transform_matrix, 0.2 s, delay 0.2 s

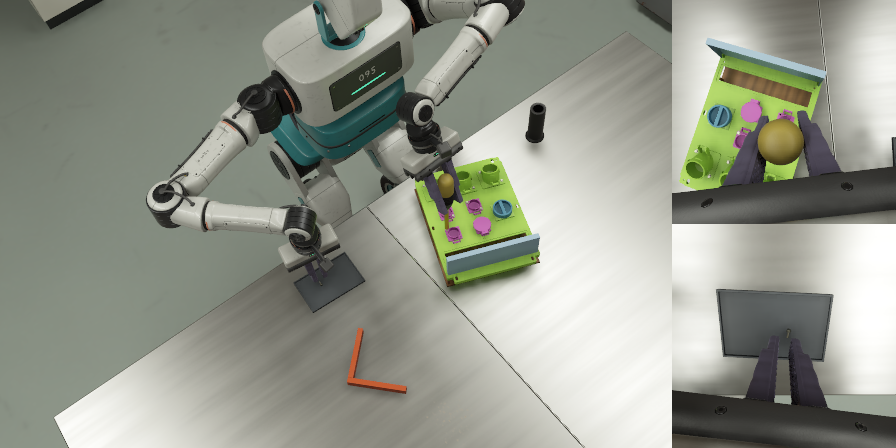R 357 -339 41, -6 3 -100, -19 -98 -2, 14. L 476 -34 182, 38 1 -92, 3 -100 0, 35. Base. Camera 1211 -631 1663, -49 21 -85, 58 80 -14
right matrix: 0.980 -0.189 -0.056 0.357 -0.187 -0.982 0.029 -0.339 -0.060 -0.018 -0.998 0.041; gripper: 0.014
left matrix: 0.924 0.034 0.382 0.476 0.031 -0.999 0.013 -0.034 0.382 0.000 -0.924 0.182; gripper: 0.035
base: 0.000 0.000 0.000

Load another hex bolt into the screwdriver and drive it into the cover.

right matrix: 0.975 -0.214 -0.057 0.355 -0.214 -0.977 0.011 -0.341 -0.058 0.001 -0.998 0.030; gripper: 0.009
left matrix: 0.924 0.034 0.382 0.476 0.032 -0.999 0.012 -0.033 0.382 0.001 -0.924 0.183; gripper: 0.024
